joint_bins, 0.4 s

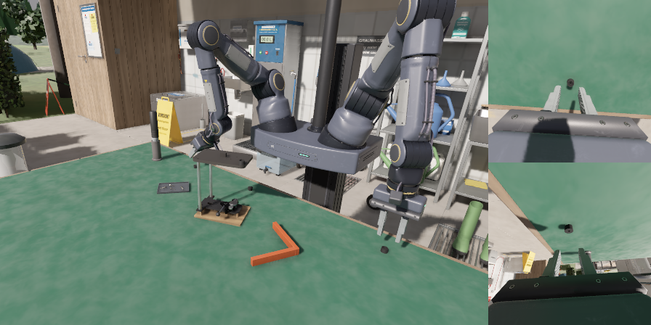R joints 1 57 -19 131 -109 51 12, 296 -398 65, 0 -71 -70, 100 0 0, 35. L joints 19 38 -28 118 4 14 -43, 314 406 58, 0 0 -100, 0 -100 0, 34. Torso joints 564. Base. Camera 1045 529 501, -70 -61 -37, -66 75 3

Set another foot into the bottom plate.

128 128 128 128 128 128 128 80 132 133 131 127 129 124 128 79 128 128 128 128
